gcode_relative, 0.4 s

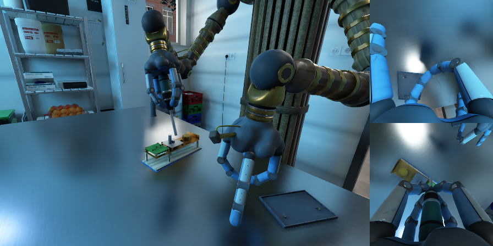R 634 9 222, 0 34 -94, 100 4 1, 24, tips 0 -21 178, 20 1 178, -2 23 178, -23 -2 178. L 592 304 58, 1 -10 -99, 51 -86 9, 0, tips 0 9 163, 134 0 167, 0 -10 164, -135 0 166. Base. Camera 945 519 345, -57 -76 -32, -80 60 1

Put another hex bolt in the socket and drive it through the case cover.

T1 G91 G1 X-10.4 Y24.8 Z-3.3 A13.3 B4.8 C-7.9 S9.4
T2 G91 G1 X-1.0 Y-2.3 Z16.7 A-8.7 B-3.5 C-12.8 S0.0
